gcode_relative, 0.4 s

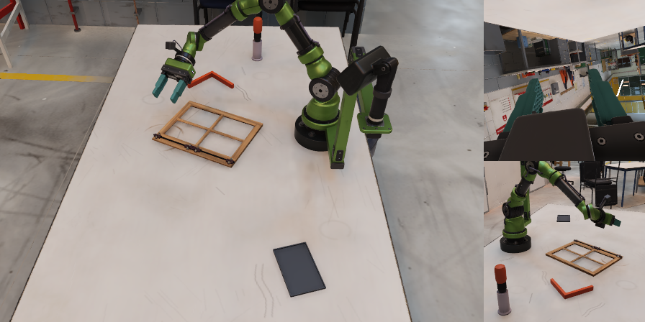R 513 42 191, 38 82 -43, -90 43 0, 58. Camera 219 1229 1043, 3 -72 -69, -100 -4 -1

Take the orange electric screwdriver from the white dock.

G91 G1 X-34.9 Y-69.3 Z32.9 A-8.2 B3.9 C-0.8 S57.8
